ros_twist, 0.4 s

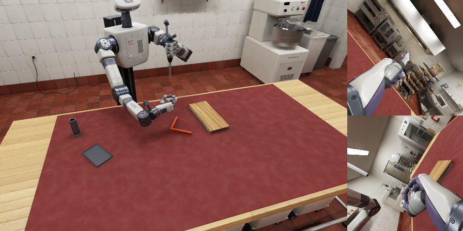R 620 -132 181, -49 85 22, 87 49 2, 0, tips 18 41 106, 19 54 107, 7 45 63, -11 43 56, -22 41 51. L 636 -199 492, 22 -97 5, -97 -22 -7, 0, tips 66 -95 79, 22 -44 77, 5 -42 76, -11 -39 75, -29 -45 76. Base. Camera 1396 -901 833, -56 57 -59, 72 70 0

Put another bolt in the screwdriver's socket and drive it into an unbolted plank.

right_twist: {linear: {x: -0.001, y: 0.000, z: 0.004}, angular: {x: 0.18, y: -0.02, z: 0.00}}
right_gripper: {position: 0.000}
right_thumb: {thumb_x: 0.000, thumb_y: 0.000, thumb_z: 0.000}
right_index: {index_x: 0.000, index_y: 0.000, index_z: 0.000}
right_middle: {middle_x: 0.000, middle_y: 0.000, middle_z: 0.000}
right_ring: {ring_x: 0.000, ring_y: 0.000, ring_z: 0.000}
right_little: {little_x: 0.000, little_y: 0.000, little_z: 0.000}
left_twist: {linear: {x: 0.009, y: 0.004, z: -0.030}, angular: {x: 0.00, y: -0.02, z: 0.09}}
left_gripper: {position: 0.000}
left_thumb: {thumb_x: 0.000, thumb_y: 0.000, thumb_z: 0.000}
left_index: {index_x: 0.000, index_y: 0.000, index_z: 0.000}
left_middle: {middle_x: 0.000, middle_y: 0.000, middle_z: 0.000}
left_ring: {ring_x: 0.000, ring_y: 0.000, ring_z: 0.000}
left_little: {little_x: 0.000, little_y: 0.000, little_z: 0.000}
cmd_vel: {linear: {x: 0.000, y: 0.000}, angular: {z: 0.000}}
